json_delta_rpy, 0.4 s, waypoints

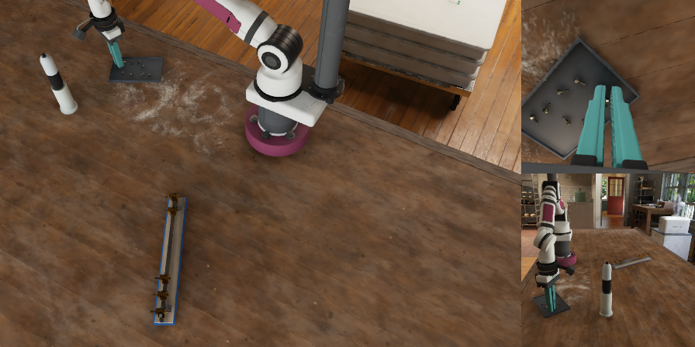R 11 -514 781, 0 0 -100, -37 -93 0, 6. Camera 763 382 1848, -48 -27 -84, -49 87 -1

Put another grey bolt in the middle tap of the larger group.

{"arm": {"position": {"x": 19.5, "y": 20.2, "z": 18.3}, "rotation": {"roll": 2.8, "pitch": 3.3, "yaw": 11.3}, "grip": 0.08}}
